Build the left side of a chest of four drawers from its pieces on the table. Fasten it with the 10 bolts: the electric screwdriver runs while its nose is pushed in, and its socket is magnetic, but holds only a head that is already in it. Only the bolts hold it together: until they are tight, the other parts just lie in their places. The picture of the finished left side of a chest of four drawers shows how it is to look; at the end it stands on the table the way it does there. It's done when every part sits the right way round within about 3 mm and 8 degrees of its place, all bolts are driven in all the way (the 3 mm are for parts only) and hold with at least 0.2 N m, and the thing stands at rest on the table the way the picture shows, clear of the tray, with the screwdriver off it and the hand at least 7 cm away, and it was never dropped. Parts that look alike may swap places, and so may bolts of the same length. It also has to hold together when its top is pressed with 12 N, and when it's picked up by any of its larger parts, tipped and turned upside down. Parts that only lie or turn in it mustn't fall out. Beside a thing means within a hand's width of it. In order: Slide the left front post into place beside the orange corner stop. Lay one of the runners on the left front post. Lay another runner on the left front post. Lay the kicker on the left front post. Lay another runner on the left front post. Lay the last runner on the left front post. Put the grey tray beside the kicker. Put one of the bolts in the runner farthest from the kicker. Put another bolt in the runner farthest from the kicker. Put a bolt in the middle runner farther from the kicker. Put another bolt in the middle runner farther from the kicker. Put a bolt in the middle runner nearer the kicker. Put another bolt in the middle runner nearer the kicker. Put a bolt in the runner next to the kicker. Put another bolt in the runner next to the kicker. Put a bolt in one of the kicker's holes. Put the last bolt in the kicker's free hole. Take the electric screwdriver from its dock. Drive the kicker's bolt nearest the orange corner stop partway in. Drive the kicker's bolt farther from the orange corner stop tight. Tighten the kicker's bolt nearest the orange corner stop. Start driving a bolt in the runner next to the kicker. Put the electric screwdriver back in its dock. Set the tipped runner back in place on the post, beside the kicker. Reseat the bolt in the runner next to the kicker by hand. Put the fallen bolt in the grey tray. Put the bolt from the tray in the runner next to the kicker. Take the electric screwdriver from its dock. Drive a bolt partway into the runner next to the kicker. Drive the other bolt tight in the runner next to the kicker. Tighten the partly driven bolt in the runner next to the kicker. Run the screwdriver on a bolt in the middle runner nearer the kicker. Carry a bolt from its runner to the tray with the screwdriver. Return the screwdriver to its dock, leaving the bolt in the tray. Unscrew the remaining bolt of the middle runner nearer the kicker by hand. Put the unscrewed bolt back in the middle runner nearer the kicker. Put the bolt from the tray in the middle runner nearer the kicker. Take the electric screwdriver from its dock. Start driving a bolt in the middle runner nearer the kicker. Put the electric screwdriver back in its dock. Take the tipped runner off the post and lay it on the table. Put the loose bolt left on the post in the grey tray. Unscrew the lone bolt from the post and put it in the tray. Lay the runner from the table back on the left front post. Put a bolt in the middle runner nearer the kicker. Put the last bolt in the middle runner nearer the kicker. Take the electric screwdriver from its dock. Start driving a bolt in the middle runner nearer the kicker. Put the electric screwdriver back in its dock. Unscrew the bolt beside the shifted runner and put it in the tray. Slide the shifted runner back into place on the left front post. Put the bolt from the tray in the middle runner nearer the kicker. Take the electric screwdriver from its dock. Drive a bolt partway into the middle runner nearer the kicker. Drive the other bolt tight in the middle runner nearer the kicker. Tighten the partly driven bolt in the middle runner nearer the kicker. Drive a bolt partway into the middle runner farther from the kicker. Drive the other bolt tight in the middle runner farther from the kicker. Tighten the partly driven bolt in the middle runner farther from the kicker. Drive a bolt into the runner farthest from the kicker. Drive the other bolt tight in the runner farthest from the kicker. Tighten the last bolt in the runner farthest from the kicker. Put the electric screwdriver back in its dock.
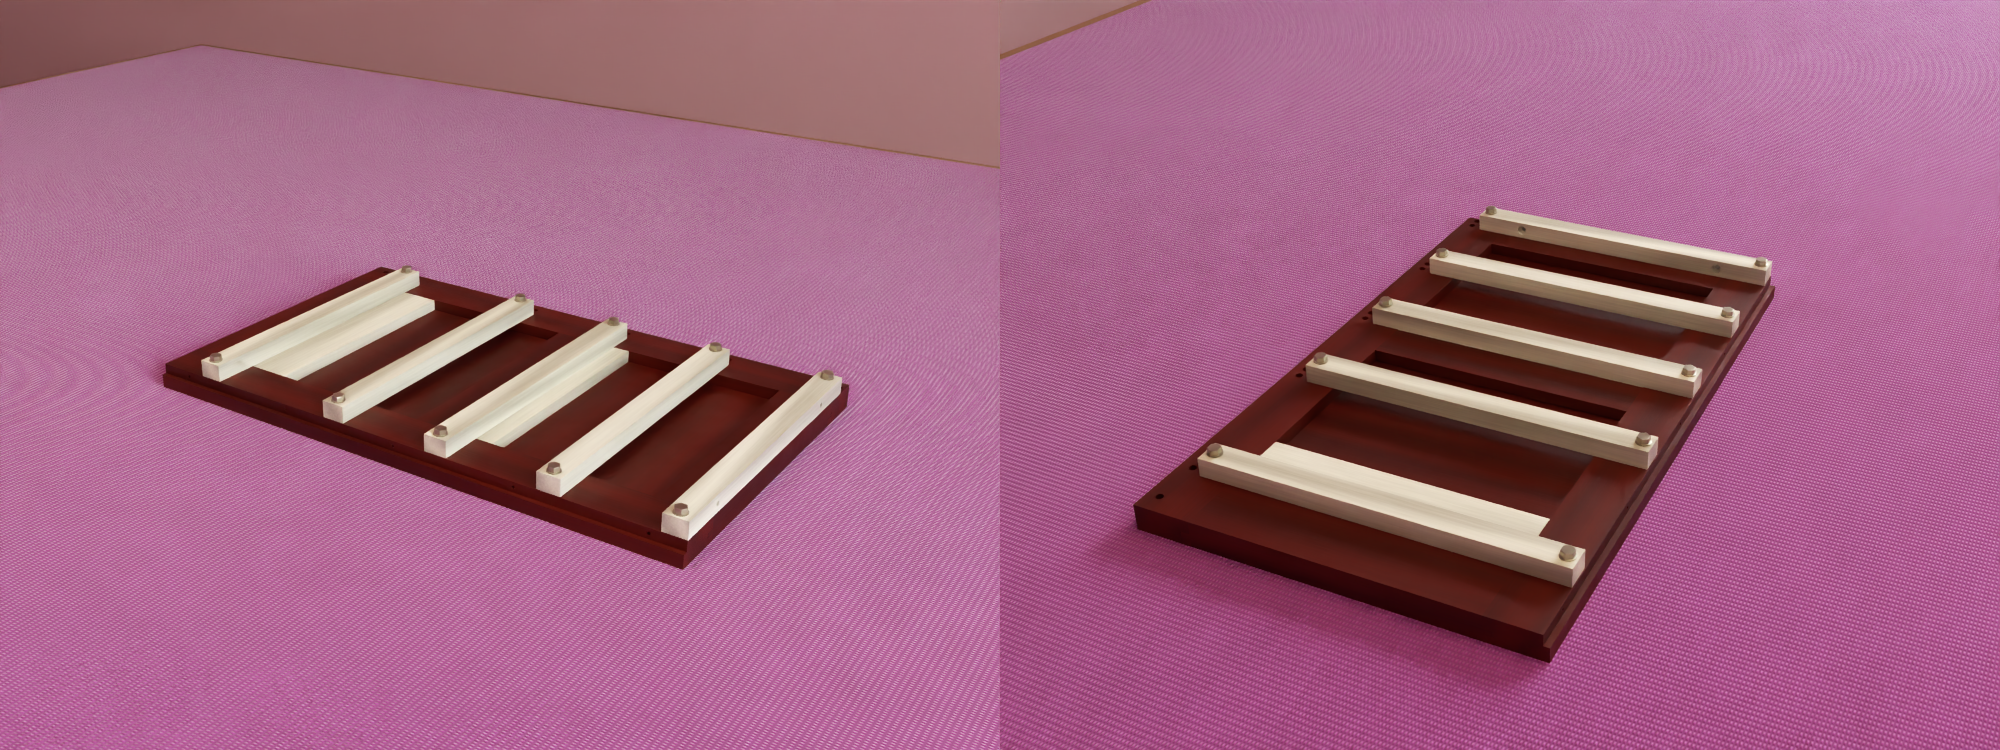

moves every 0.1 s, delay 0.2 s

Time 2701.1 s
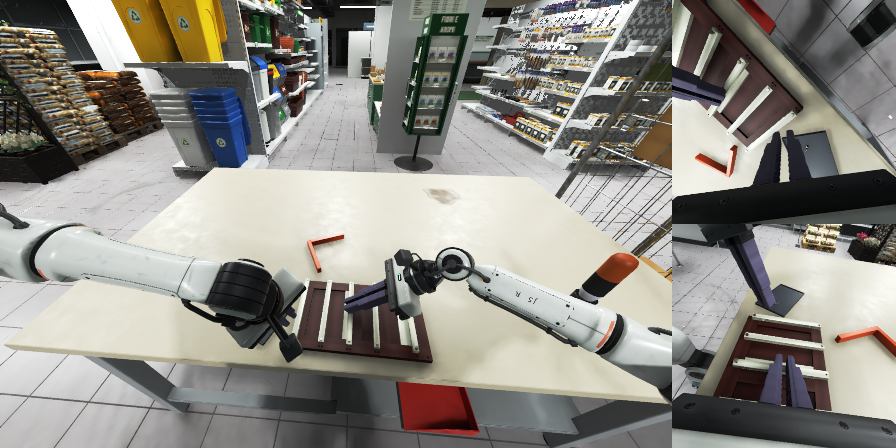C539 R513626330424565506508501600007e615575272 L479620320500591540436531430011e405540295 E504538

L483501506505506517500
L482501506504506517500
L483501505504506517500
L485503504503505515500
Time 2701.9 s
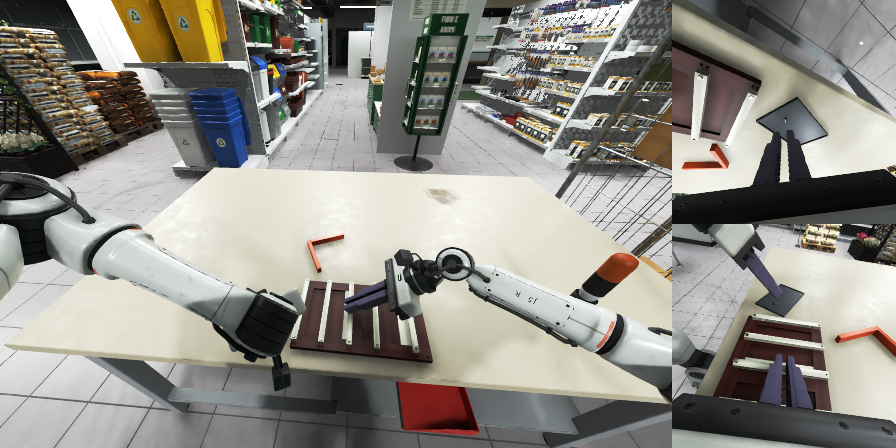C539 R513626330424565506508501600007e615575272 L465623323468577555416504445011e419538302 E504538

hold
L500502500
hold
hold
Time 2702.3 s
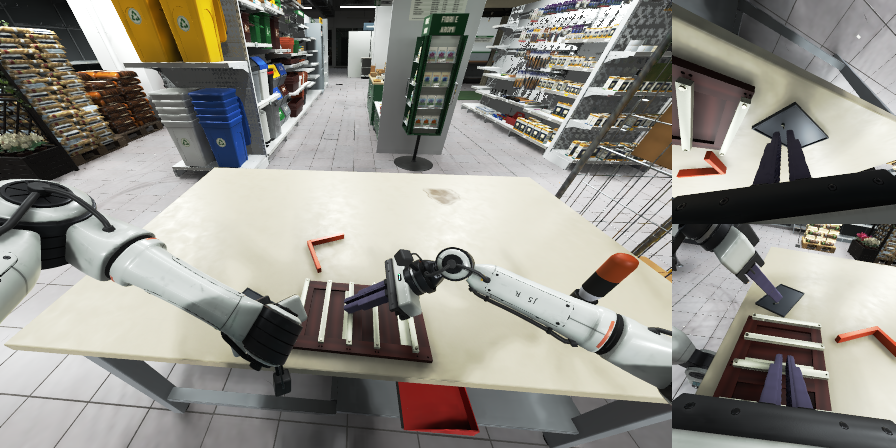C539 R513626330424565506508501600007e615575272 L465627324466576555416502446011e420540302 E504538

hold
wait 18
L500503500
L499507500
L499508500
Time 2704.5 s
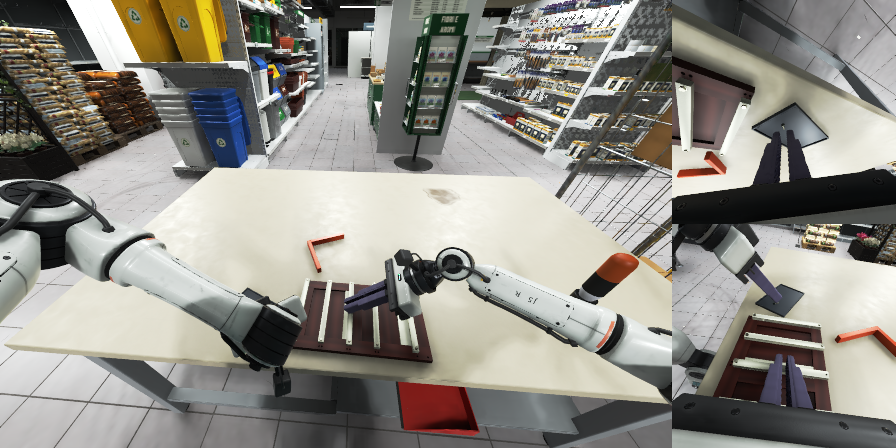C539 R513626330424565506508501600007e615575272 L465627324466576555416502446011e420540302 E504538

L500507500
L500506501
L500505501
L500504501
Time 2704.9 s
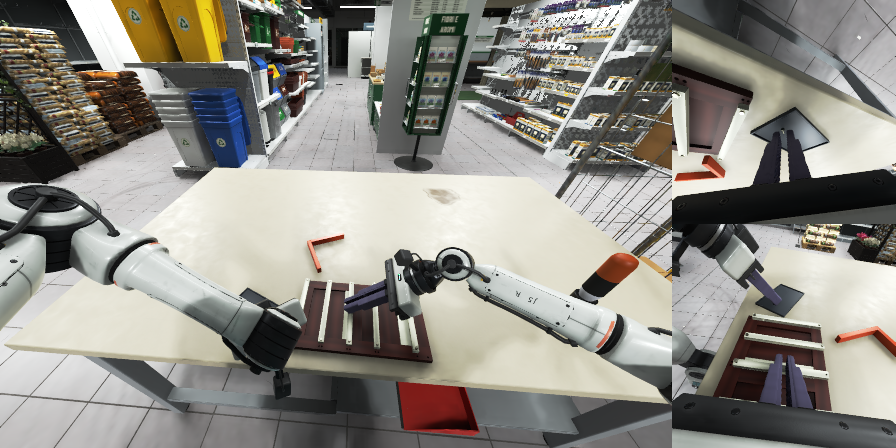C539 R513626330424565506508501600007e615575272 L464629323466576555416502446011e421542303 E504538

L500503500
hold
hold
L500503500499500500489
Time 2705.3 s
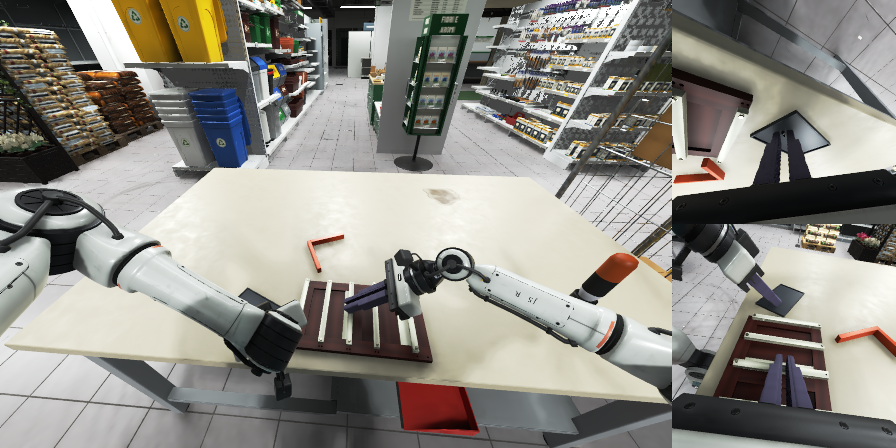C539 R513627330424565506508501600007e615575272 L464631324466576556416502446011e421543303 E504538

hold
hold
hold
hold
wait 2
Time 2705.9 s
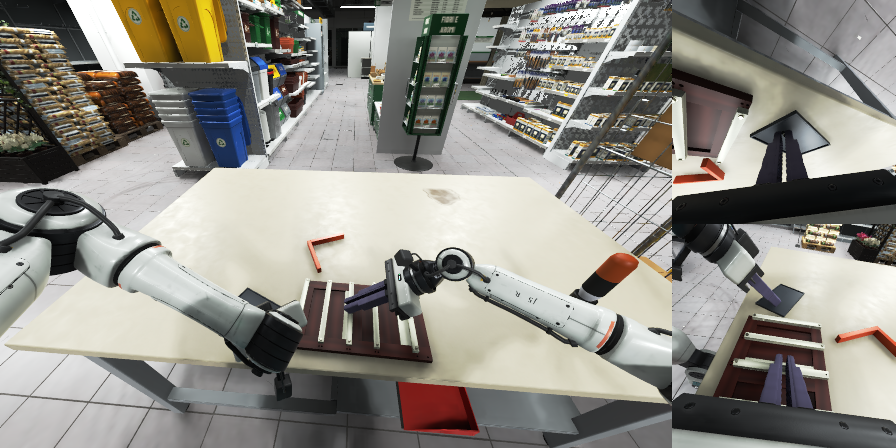C539 R513627330424565506508501600007e615575272 L464631324466576556416502446006e421543303 E504538

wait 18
L500498501
L501490501
L503483503499499498500
L507483504498497496500
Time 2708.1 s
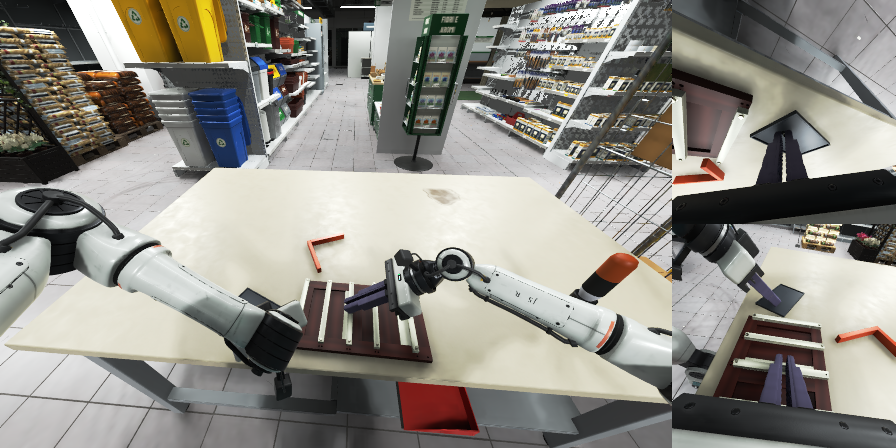C539 R513626330424565506508501600007e615575272 L464630324466576555416501446006e421543303 E504538

L513488507497495492500
L519494510497493488500
L522498512496492485500
L523500512495492484500
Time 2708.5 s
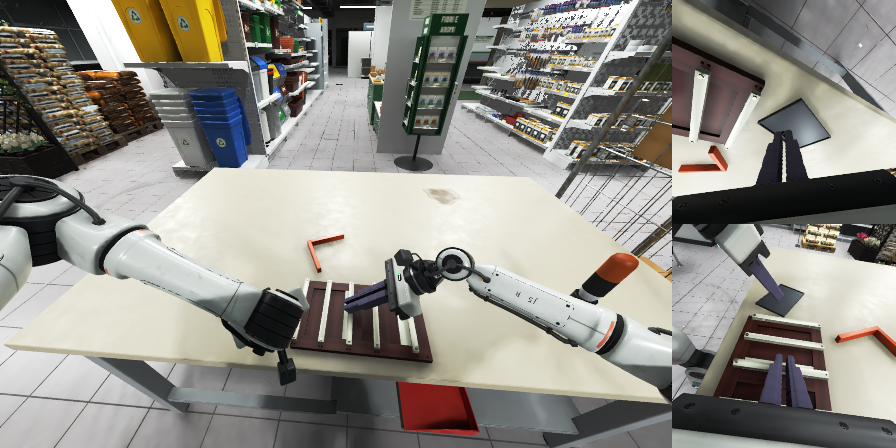C539 R513626330424565506508501600007e615575272 L468624325469580552418506442006e419539302 E504538

L524500511494492484500
L525500511494491484500
L524499512494491485500
L524499512494491486500
